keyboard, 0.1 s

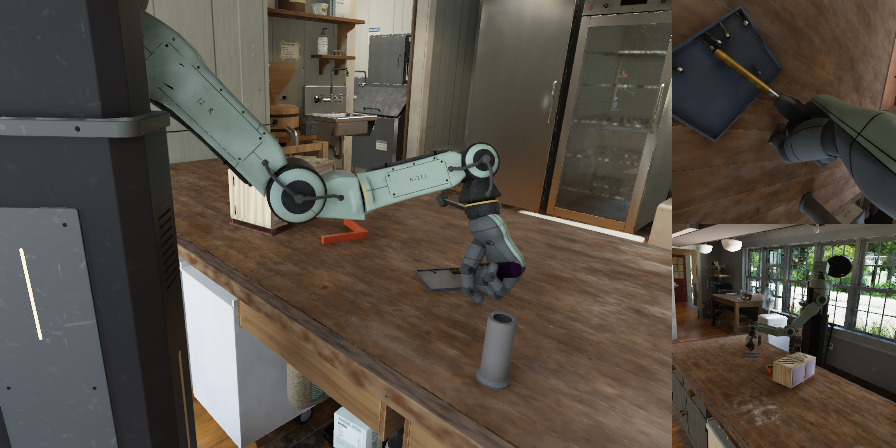R 267 404 744, -43 78 -46, 87 50 2, 0, tips 44 76 123, 27 49 77, 6 48 77, -13 45 71. Base. Camera 425, 1 32 95, 100 -2 0

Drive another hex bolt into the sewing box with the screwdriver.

> w1
